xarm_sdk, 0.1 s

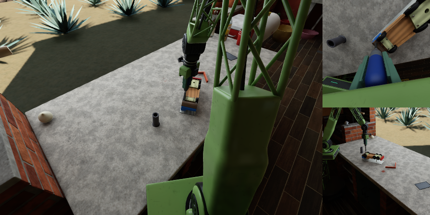R 626 -46 215, -1 0 -100, 61 -79 -1, 33. Base. Head -8 48. Camera 18 184 739, 66 -9 -74, -14 -99 0
arm.set_servo_cartesian([626.2, -46.1, 214.8, -179.7, 0.4, 37.4])
arm.set_gripper_position(267)
base.move(0.0, 0.0, 0.0)
head.move(-7.9, 48.0)

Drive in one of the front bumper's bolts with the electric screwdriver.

arm.set_servo_cartesian([626.3, -46.1, 210.9, -179.7, 0.3, 37.4])
arm.set_gripper_position(0)
head.move(-7.8, 48.0)
